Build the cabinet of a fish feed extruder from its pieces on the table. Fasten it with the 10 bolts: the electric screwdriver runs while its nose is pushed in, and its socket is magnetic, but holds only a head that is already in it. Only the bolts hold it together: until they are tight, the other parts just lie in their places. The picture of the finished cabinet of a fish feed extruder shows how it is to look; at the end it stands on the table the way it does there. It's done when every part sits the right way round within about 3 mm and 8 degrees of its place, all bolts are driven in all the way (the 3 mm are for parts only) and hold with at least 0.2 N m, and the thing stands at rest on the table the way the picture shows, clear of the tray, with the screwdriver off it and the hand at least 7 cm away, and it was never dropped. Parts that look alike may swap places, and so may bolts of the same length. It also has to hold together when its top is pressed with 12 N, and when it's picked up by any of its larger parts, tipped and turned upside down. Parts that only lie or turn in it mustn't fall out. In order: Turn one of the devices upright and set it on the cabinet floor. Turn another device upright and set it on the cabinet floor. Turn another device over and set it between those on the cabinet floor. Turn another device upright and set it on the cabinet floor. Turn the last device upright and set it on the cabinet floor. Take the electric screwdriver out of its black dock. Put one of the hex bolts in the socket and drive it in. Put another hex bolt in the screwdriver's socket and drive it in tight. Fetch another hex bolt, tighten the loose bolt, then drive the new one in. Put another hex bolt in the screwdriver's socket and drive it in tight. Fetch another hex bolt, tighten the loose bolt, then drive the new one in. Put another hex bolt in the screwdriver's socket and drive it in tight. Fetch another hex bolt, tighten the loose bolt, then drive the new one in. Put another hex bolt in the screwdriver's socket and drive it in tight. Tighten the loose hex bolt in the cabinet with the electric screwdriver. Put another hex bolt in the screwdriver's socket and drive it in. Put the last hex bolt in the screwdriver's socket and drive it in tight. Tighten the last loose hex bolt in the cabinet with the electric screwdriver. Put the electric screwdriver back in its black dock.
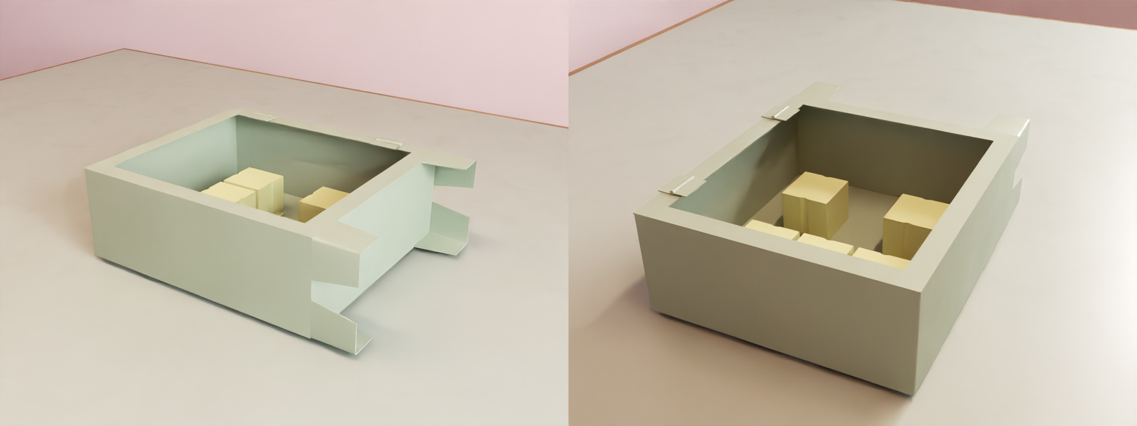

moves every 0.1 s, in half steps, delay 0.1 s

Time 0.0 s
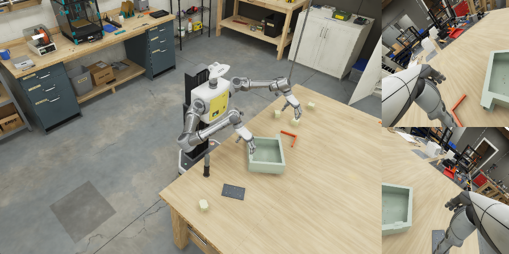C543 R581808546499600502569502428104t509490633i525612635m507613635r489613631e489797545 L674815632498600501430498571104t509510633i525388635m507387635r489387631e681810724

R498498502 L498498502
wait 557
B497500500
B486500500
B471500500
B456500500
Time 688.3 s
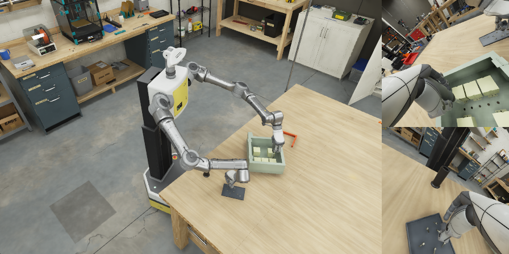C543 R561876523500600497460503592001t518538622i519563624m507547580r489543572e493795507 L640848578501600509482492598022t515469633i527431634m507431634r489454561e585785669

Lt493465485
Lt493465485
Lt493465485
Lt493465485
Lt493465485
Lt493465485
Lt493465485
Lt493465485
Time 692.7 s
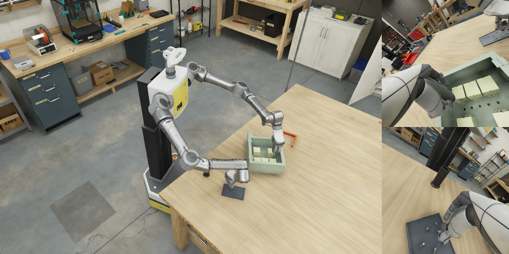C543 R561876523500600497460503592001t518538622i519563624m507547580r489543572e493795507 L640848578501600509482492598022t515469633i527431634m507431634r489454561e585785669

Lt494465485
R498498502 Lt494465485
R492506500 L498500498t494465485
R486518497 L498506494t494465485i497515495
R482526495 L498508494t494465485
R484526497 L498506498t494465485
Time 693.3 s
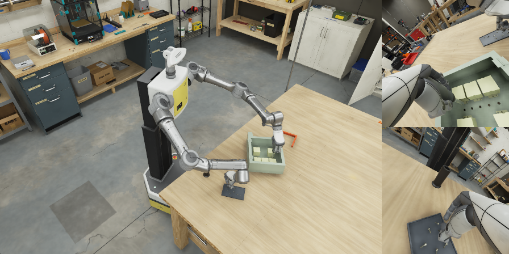C543 R559878523500600497460503592001t518538622i519563624m507547580r489543572e492796507 L641849577501600509482492598022t515469633i527431634m507431634r489454561e584785667

R488520500 L498504500t494465485
R492512502 Lt494465485
R496506502 L498498504t494465485
R498506502e515500513 Lt494465485
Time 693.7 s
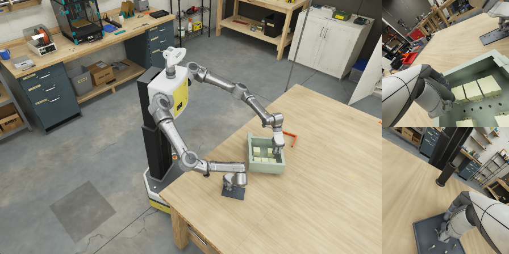C543 R557883522500600497460502592001t518538622i519563624m507547580r489543572e491798508 L641851576501600509482492598022t515469633i527431634m507431634r489454561e583786665

L496496506t494465485
Ri500501501 Lt494465485
L496498504t494465485
L496496502t494465485
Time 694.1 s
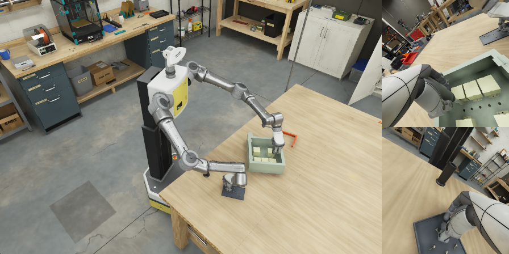C543 R557883522500600497460502592000t518538622i519562623m507547580r489543572e492798508 L641851577501600509482492598022t515469633i527431634m507431634r489454561e583786666

R498502502 Lt494465485
Ri499501502 L496496500t494465485
Ri499502502 Lt494465486
L496498498t494465486
L500498500t494465485
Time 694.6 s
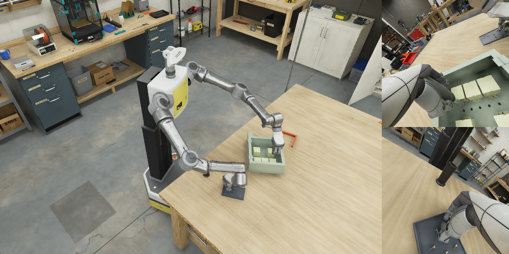C543 R557883522500600497460502592000t518538622i519562623m507547580r489543572e492798508 L640851577501600509482492598022t515469633i527431634m507431634r489454561e583786665

Lt494465485
Ri499503502 L502498504t494465485
L500496506t494465485
Lt494465485
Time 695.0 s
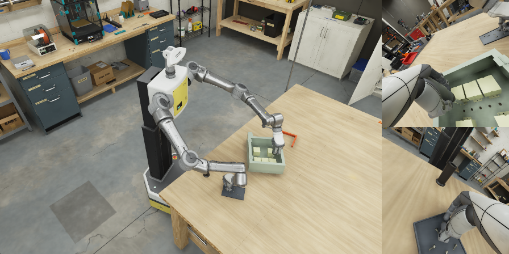C543 R557883522500600497460502592000t518538622i519562623m507547580r489543572e492798508 L641851576501600509482492598022t515469633i527432634m507431634r489454561e583786664

Ri499503503 L498496506t494465485
L496496506t494465485
L494498504t494465485
L496500502t494465485
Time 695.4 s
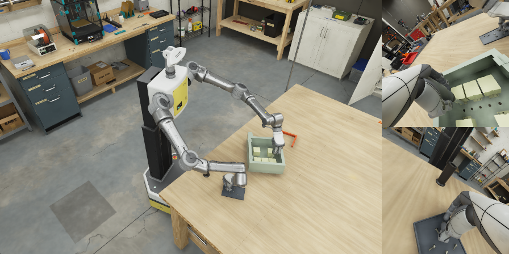C543 R557883522500600497460502592000t518538622i519563623m507547580r489543572e492797508 L641851577501600508482492598022t515469633i527431634m507431634r489454561e583786665

L498502500t494465485
Ri499504502 L498500500t494465485
Lt494465485
Lt494465485
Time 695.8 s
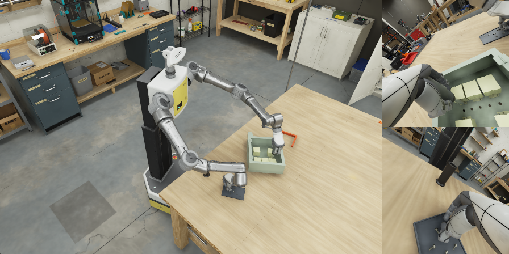C543 R557883522500600497460502592000t518538622i519563624m507547580r489543572e492797508 L641852577501600508482492598022t515469633i527432634m507431634r489454561e583786665

Ri499504503 Lt494465485
Lt494465485
Lt494465485
Lt494465485
Rt500502500i500499501 Lt495465485
Ri500498500r500500499 L498498502t495465485
R500502504t500504499i501495498m500500497r500500497 L498502502t495465485
R500502502t500505498i501495498 L498506502t495465485
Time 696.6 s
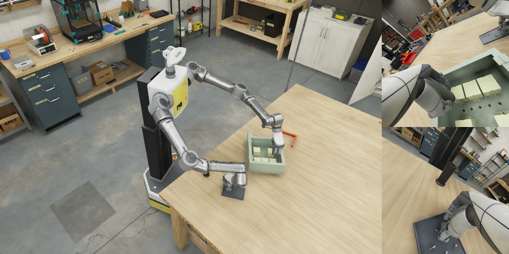C543 R557883522500600497460502592000t518540622i519562623m507547580r489543571e492798508 L641852577501600508482492598022t515469633i527431634m507431634r489454561e583786665

Rt500504499i500496499m500500496r500500497 L496508504t495465485
Rt500503499i500497499m500500497r500500497 L496510504t495465485
Rt500502500m500500497r500500497 L496510504t495465485
Rt500502500m500500497r500501497 Lt495465485
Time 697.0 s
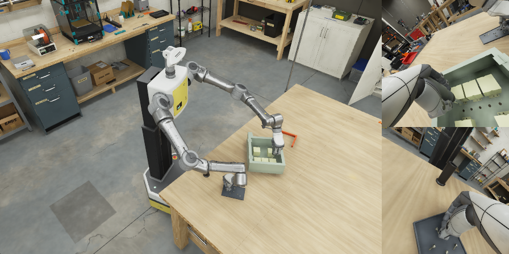C543 R557884522500600497460503592000t519544621i520557622m507547575r489544567e492798509 L641853576501600508482492598022t515469633i527432634m507431634r489454561e583787664

Ri500498500m500500497r500501497 Lt495465485
Rt500503499m500500497r500501497 Lt495465485
Rt500503499i500497499m500500497r500501497 L498508504t495465485
Rm500501497 Lt495465485
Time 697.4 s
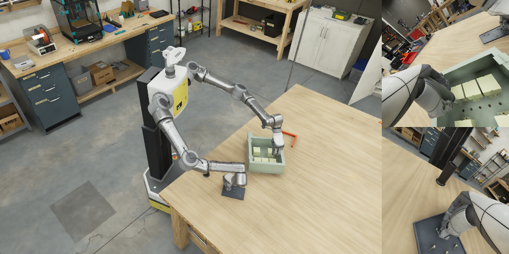C543 R557884522500600497460503592000t519544621i520556622m507547571r489545563e492798509 L641853576501600508482492598022t515469633i527432634m507431633r489454561e582787664

Rr500501499 Lt495465485
Lt495465485
L496508502t495465485
Lt495465485
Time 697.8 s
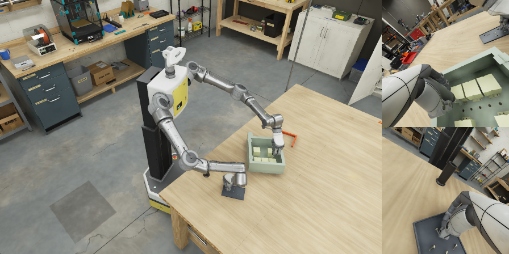C543 R557884522500600497460503592000t519544621i520556622m507548569r489546561e492798509 L641853576501600508482492598022t515469633i527432634m507431633r489454561e582787663

L496508504t495465485
L496508504t495465485
Lt495465485
Lt495465485
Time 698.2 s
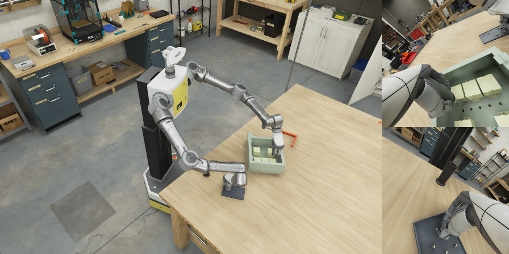C543 R557884522500600497460503592000t519544621i520556622m507548569r489546561e492798509 L641854576501600509482492598022t515469633i527432634m507431633r489454561e582787663

L496508504t495465485
Lt495465485
R498498502 L496508504t495465485
R498496502 Lt495465485
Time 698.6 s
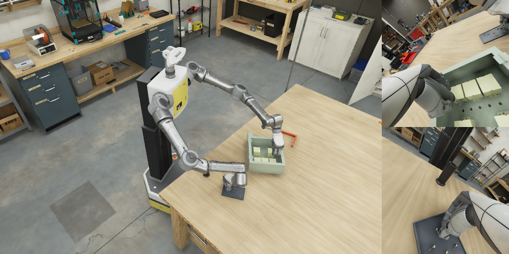C543 R557884522500600497460503592000t519544621i520556622m507548569r489546561e492798509 L641854576501600509482492598022t515469633i527432634m507431633r489454561e582787663

R500492502 L496508504t495465485
R500490500 Lt495465485
R500490500 L496508504t495465485
Lt495465485
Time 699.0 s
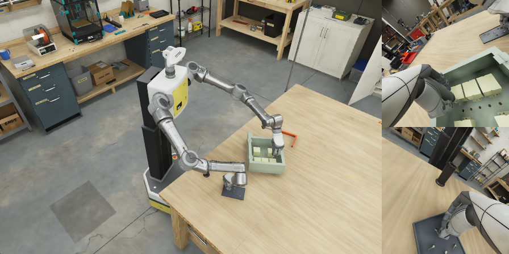C543 R557883522500600497460503592000t519544621i520556622m507548569r489546561e492797508 L641854576501600509482492598022t515469633i527432634m507431633r489454561e582787663

L496510504t495465485
Lt495465485
Lt495465485
Lt495465485
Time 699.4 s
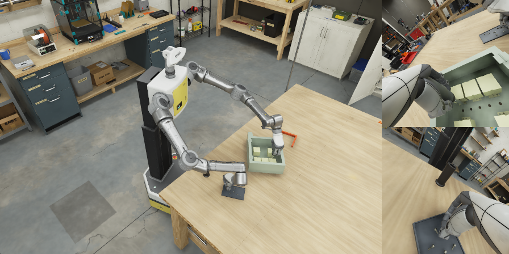C543 R557882522500600497460503592000t519544621i520556622m507548569r489546561e492797508 L641854576501600509482492598022t515469633i527432634m507432633r489454560e582787663

Lt495465485
Lt495464485
Lt496464485
Lt496464485
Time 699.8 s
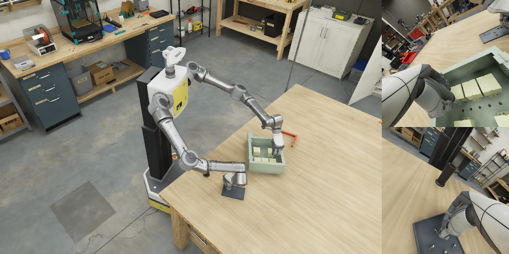C543 R557882522500600497460503592000t519544621i520556622m507548569r489546561e492797508 L641854576501600509482492598022t515469633i527432634m507431633r489454560e582787663

Lt496465485
Lt496465485
Lt496464485
Lt496464485
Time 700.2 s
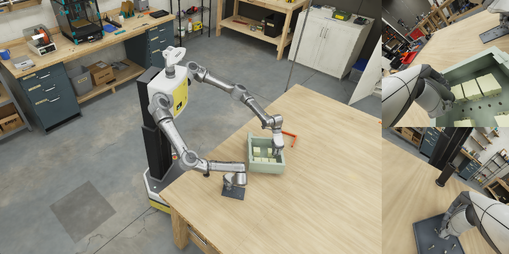C543 R557882522500600497460503592000t519544621i520556622m507548569r489546561e492797508 L641854576501600509482492598022t515469633i527432634m507431633r489454560e582787663

Lt496464485
Lt496464485
Lt496464485
Lt496464485
